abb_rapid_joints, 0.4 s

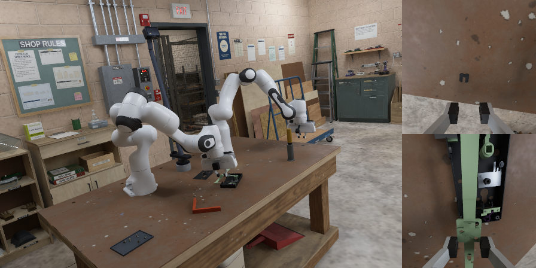R joints 137 -51 -110 139 -83 46 -22, 444 -90 75, 11 5 -99, 93 35 12, 30. L joints -70 33 21 118 -22 33 -111, 449 799 66, -1 0 -100, -98 -22 1, 29. Camera 1510 -1163 643, -73 66 -21, 69 72 -13
T_ROB_R: MoveAbsJ [137.3,-51.3,-110.4,139.2,-82.6,46.2,-21.5], vmax, fine, tool0;
T_ROB_R: g_MoveTo 30.0;
T_ROB_L: MoveAbsJ [-69.9,33.5,21.0,117.6,-22.0,32.6,-111.2], vmax, fine, tool0;
T_ROB_L: g_MoveTo 28.7;

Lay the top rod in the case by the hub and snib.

T_ROB_R: MoveAbsJ [148.5,-55.1,-114.7,134.7,-87.1,47.2,-18.1], vmax, fine, tool0;
T_ROB_R: g_MoveTo 22.4;
T_ROB_L: MoveAbsJ [-70.0,33.5,21.0,117.6,-21.9,32.7,-111.3], vmax, fine, tool0;
